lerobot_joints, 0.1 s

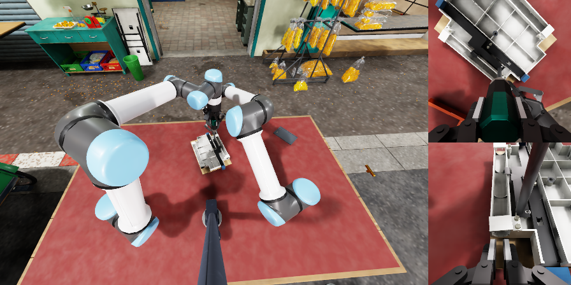R joints 23 56 55 61 87 3, 554 -51 30, -73 -24 -64, -32 95 0, 8. L joints 35 20 85 103 90 5, 491 -42 220, -2 -1 -100, 50 87 -2, 33. Camera -89 -5 852, 56 -4 -83, -6 -100 0
{"right_j1.pos": 22.9, "right_j2.pos": 56.2, "right_j3.pos": 54.7, "right_j4.pos": 60.7, "right_j5.pos": 86.9, "right_j6.pos": 2.9, "right_grip.pos": 9, "left_j1.pos": 34.6, "left_j2.pos": 19.8, "left_j3.pos": 85.1, "left_j4.pos": 103.5, "left_j5.pos": 89.6, "left_j6.pos": 4.6, "left_grip.pos": 39}

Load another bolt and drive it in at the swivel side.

{"right_j1.pos": 23.0, "right_j2.pos": 56.1, "right_j3.pos": 55.2, "right_j4.pos": 61.3, "right_j5.pos": 87.0, "right_j6.pos": 2.9, "right_grip.pos": 11, "left_j1.pos": 34.6, "left_j2.pos": 19.9, "left_j3.pos": 85.7, "left_j4.pos": 104.2, "left_j5.pos": 89.8, "left_j6.pos": 4.7, "left_grip.pos": 0}
